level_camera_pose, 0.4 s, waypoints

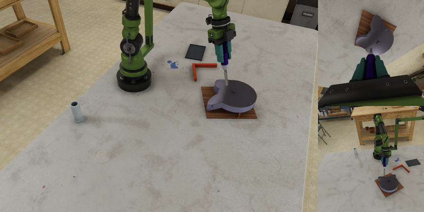R 264 566 849, 24 95 -21, 84 -9 53, 28. Camera 811, 1 70 71, 100 -1 0
R566642462524595479584491553028

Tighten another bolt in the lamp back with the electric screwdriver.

R585638476504600497572499569000
